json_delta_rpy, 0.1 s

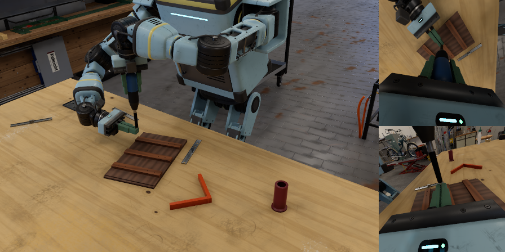R 430 -31 106, -26 96 -13, 97 26 0, 2. L 426 -23 269, 0 0 -100, -82 58 0, 35. Base. Camera 1262 930 836, -66 -56 -50, -63 78 -3

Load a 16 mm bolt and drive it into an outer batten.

{"right": {"position": {"x": 0.5, "y": 0.9, "z": 0.1}, "grip": 0.00}, "left": {"grip": 0.00}}
